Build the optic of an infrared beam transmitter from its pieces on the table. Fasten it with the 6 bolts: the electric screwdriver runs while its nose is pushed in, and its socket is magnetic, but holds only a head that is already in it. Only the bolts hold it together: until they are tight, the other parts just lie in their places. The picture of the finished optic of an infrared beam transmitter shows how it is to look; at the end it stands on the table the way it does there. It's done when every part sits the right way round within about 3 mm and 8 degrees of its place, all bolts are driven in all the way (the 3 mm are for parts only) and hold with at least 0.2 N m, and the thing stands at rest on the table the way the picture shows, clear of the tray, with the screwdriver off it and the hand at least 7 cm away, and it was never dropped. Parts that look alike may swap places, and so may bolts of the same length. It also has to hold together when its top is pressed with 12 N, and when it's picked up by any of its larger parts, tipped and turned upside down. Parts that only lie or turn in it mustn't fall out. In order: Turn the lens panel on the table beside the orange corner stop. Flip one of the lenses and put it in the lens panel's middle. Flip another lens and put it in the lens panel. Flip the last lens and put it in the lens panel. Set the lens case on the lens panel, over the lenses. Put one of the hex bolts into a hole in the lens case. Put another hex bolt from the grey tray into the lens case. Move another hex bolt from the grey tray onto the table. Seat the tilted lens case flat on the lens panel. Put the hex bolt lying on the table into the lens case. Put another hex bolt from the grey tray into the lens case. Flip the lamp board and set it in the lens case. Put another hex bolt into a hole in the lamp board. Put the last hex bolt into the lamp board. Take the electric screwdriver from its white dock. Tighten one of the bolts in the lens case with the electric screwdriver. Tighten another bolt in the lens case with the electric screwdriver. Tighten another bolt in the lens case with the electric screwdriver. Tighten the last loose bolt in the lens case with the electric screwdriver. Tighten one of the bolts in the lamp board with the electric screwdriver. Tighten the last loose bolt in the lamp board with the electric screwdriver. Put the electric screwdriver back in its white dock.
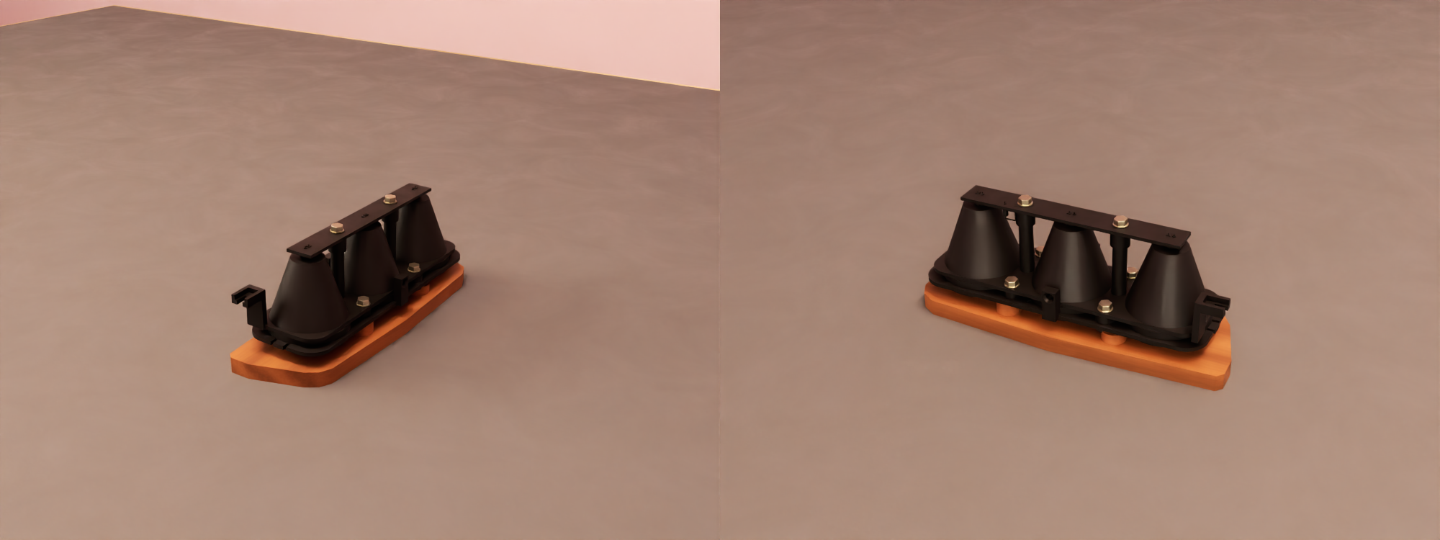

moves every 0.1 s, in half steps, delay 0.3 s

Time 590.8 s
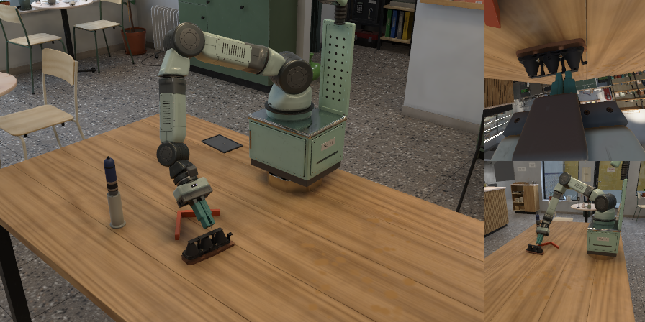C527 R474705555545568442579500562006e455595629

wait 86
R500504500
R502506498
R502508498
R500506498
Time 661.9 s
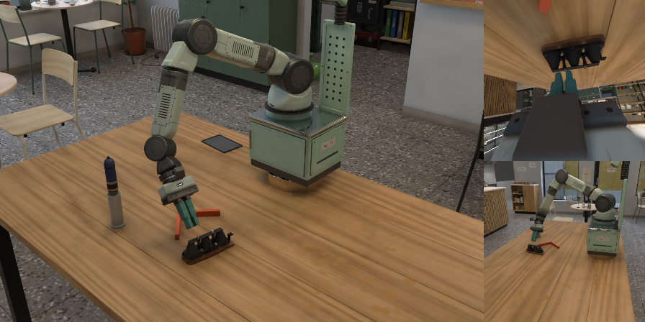C527 R462701550539578450579501562008e464588616

R432430541511482524540
R423436544513480524540
R417440545515478524531
R417448547515478524500
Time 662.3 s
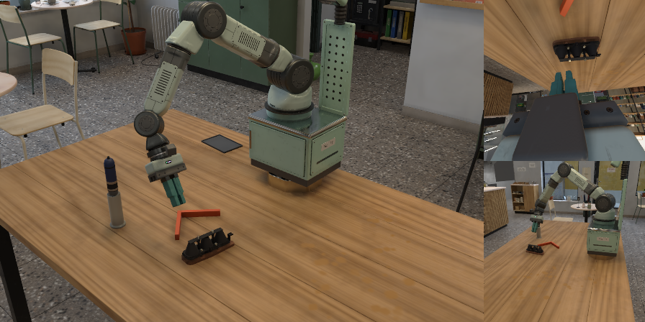C527 R452686556533584457573506568013e471576618

R417452549517478524500
R414454551517476522500
R412456551519474523500
R410460552519474523500
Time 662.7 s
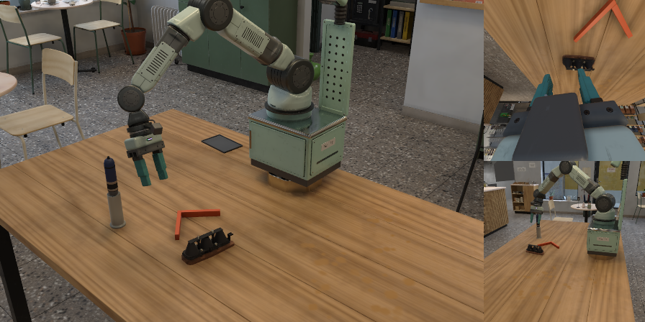C527 R435674566523593470560510579051e476570619

R415466549519474523500
R419474548520476519500
R432484539516480516500
R445490531513484512500
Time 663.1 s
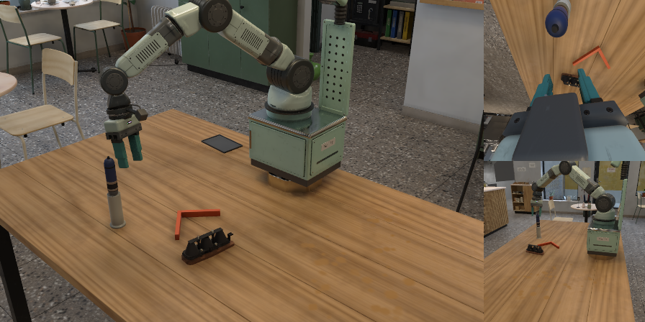C527 R417665577511598486543508590051e475571619

R465496520509490507500
R476500513507494505500
hold
hold
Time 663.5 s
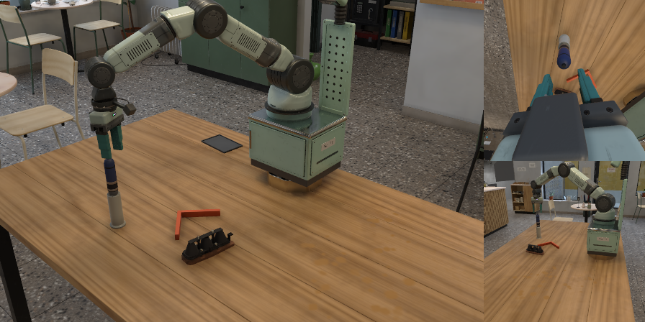C527 R404661584502600498530502595051e472574618

hold
R500500500
hold
hold
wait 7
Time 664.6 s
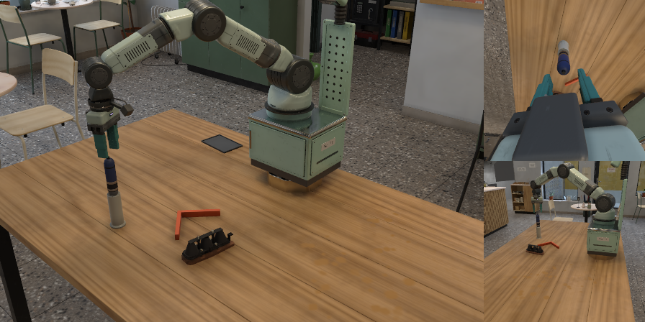C527 R402662585501600500528500596051e471576618

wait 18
R500502500
R500510500
R498522500
R498540500
R498554502
R498564502
R498562502
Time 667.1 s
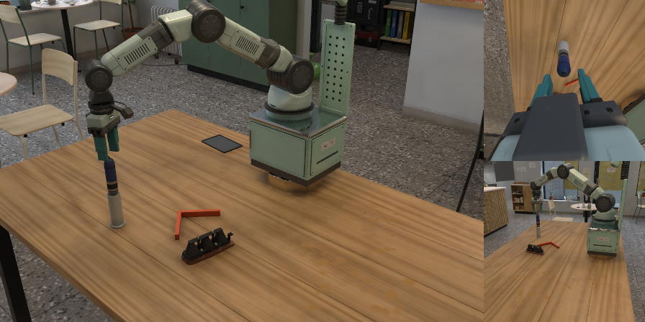C527 R402665585501600500528500596051e471577618

R498550502
R498536502
R498522500
R500512500
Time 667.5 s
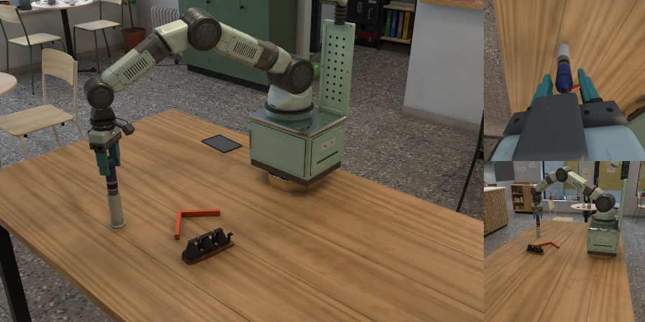C527 R401677586501600500528500596051e468582616

R500506500
hold
R500500500500500500460
R500500500500500500460
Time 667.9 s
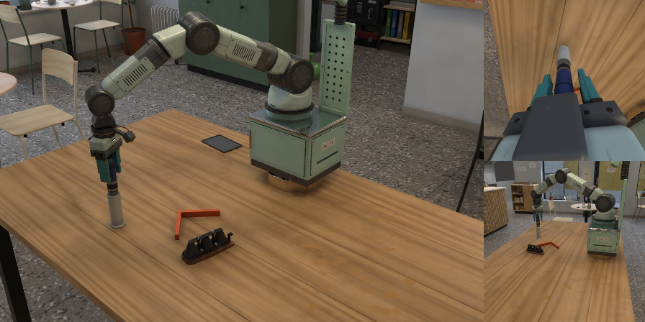C527 R401681586501600500528500596051e467585615

R500500500500500500460
R500500500500500500460
R500500500500500500468
hold
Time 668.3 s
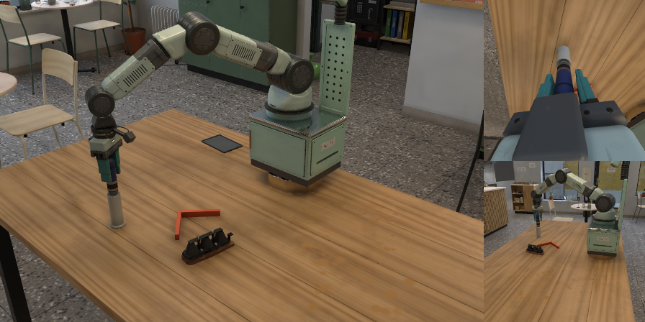C527 R401682586501600500528500596036e466585615

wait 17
R502498502
R500492502
R500480502
R500464500
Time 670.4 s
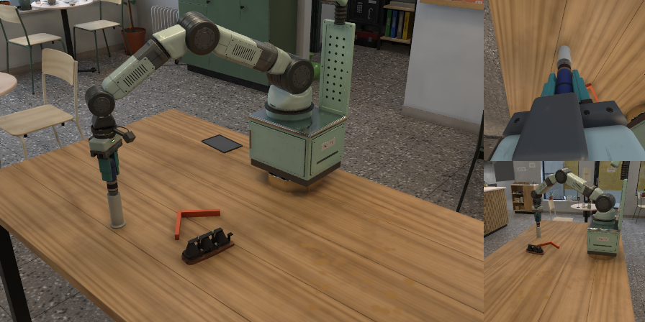C527 R401682585501600499528501596031e466585616

R500442498
R498422498
R498408498
R502400498
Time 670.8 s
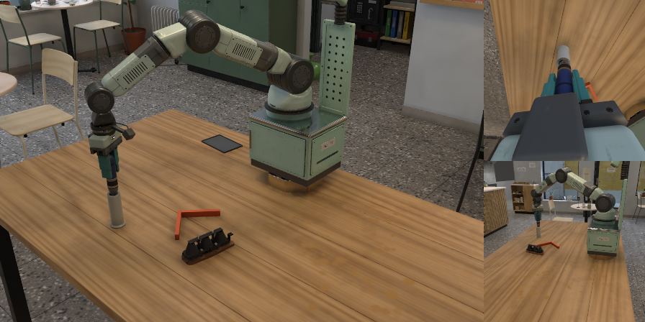C527 R401678586501600500528500596031e467583616

R511398493500496500500
R520404489500490500500
R533410478500484500500
R551418468500478500500
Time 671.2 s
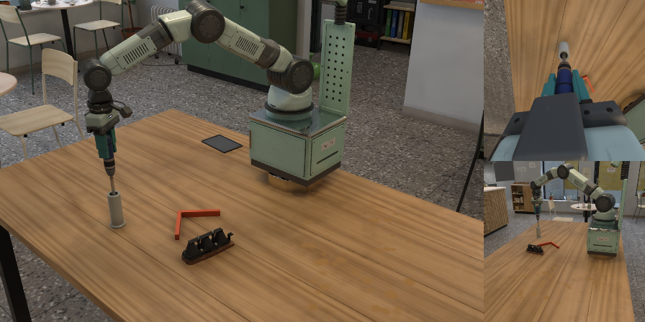C527 R401660586501600500528500596031e471576618

R570432459500470500500
R583450453500464500500
R592466448500462500500
R596482444500460500500
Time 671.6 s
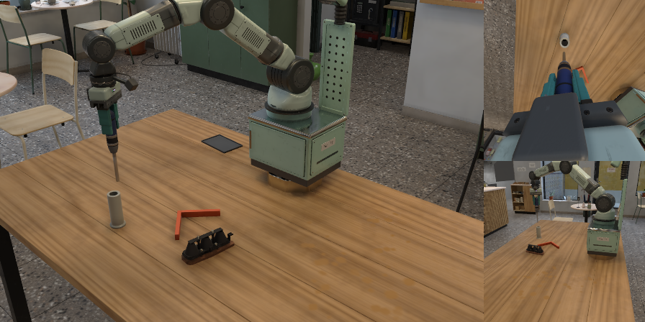C527 R408642581501600500518500598031e478567619

R601496443500458500500
R599510443500458500500
R599524443500458498500
R592536446500460498500
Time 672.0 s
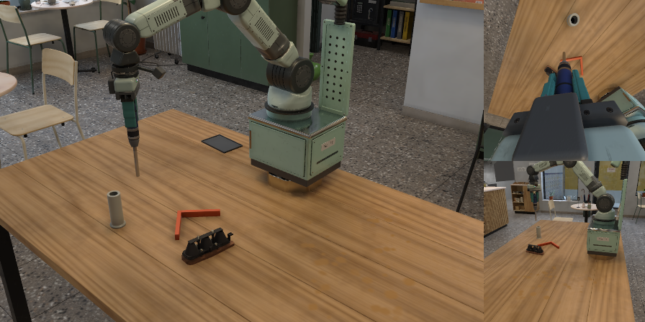C527 R426634571500600500491500600031e490558619

R590548446500462500500
R581560454500466500500
R568572461500472500500
R552580471500478500500
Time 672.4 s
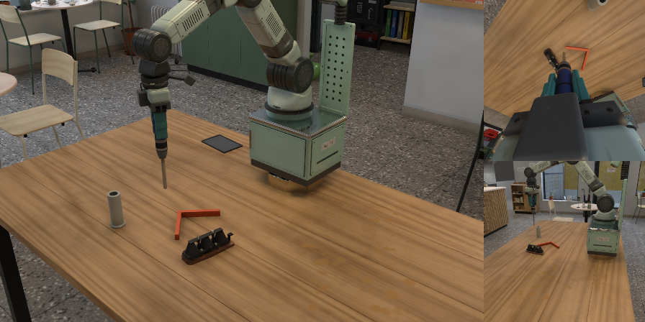C527 R446639559501600500462500593031e498555617

R537576479500484500500
R524564487498488498500
R513546492
R504528497500498500500
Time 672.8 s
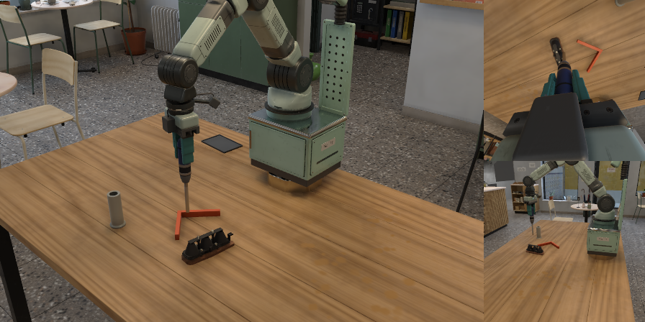C527 R460654551500600501444500583031e501557611

R502514498
hold
hold
hold
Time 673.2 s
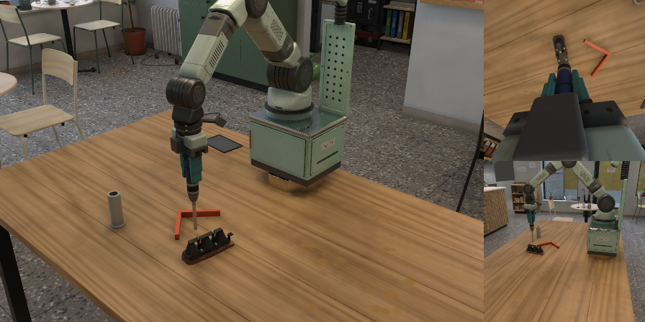C527 R464665549501600500439500579031e499561607

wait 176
R498502500
R498512500
R496524499
R494536499
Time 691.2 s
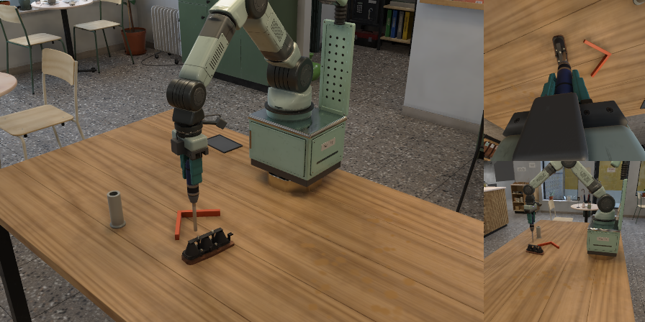C527 R464665549501600500439500579031e499561607

R492542501
R494534499
R498524500
R500512500
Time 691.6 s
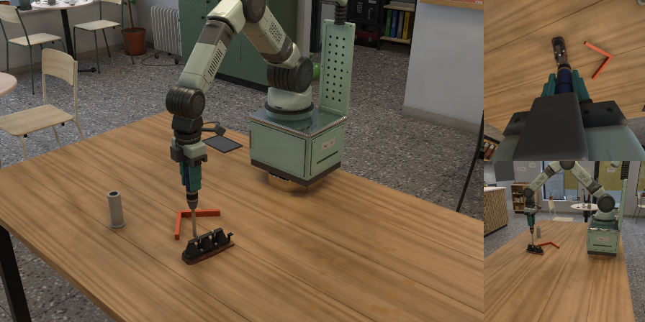C527 R463671549501600500439500579031e498563605

R500506500
R500504500
hold
hold
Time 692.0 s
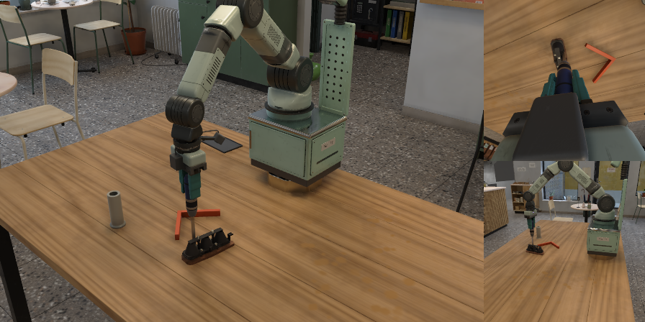C527 R462676549500600500439500579031e496566603

hold
hold
hold
hold
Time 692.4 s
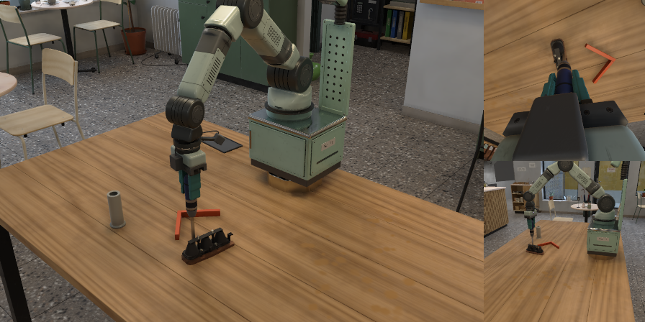C527 R462676549500600500439500579031e496566603

hold
hold
hold
R502502500
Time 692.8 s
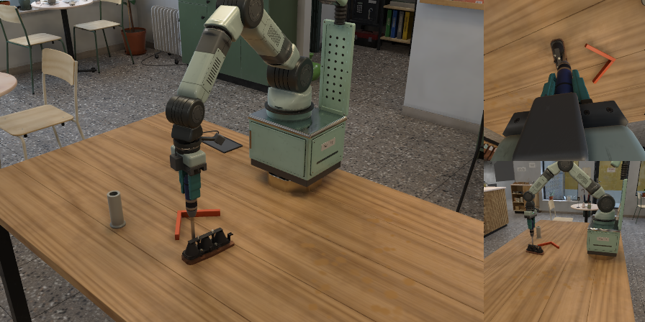C527 R462676549500600500439500579031e496566603

hold
R504502501
R506504499
R506504499
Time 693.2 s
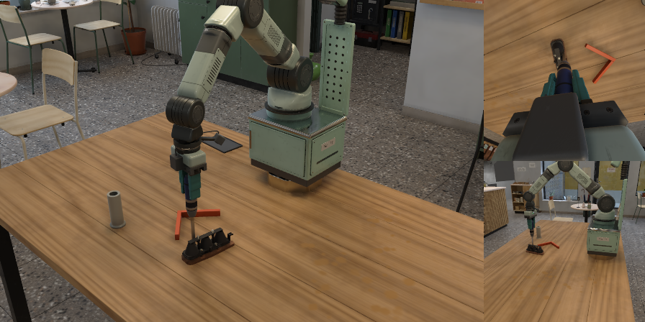C527 R462676549500600500439500579031e496566603

R506504499
hold
hold
R500504500
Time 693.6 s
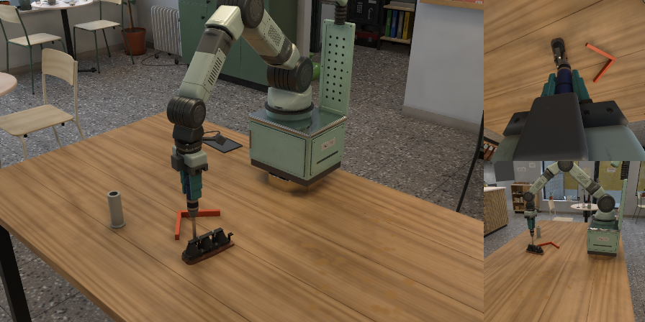C527 R463676549500600500439500579031e497566603

R498506500
R498508500
R498510500
R498510500
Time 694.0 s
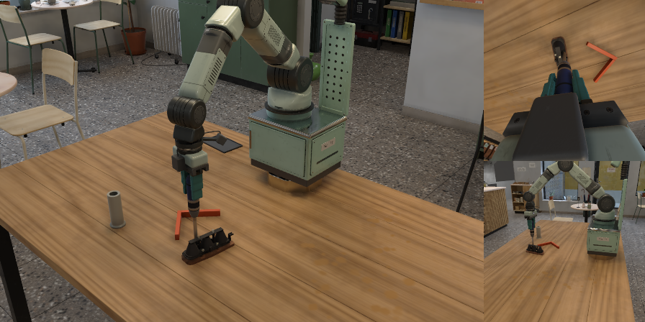C527 R464676549501600500439500579031e497566603

R498510500
hold
hold
hold
